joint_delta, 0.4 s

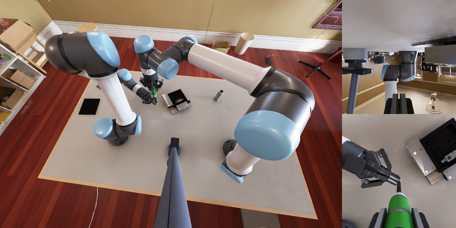R joints 54 19 79 98 90 54, 320 168 275, 1 1 -100, 0 -100 -1, 31. L joints -16 21 129 71 47 7, 330 188 88, -50 -86 -14, 87 -50 0, 2. Camera -100 7 842, 42 5 -91, 12 -99 0

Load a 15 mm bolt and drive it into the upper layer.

R500502495494501500469 L500504499497499493515
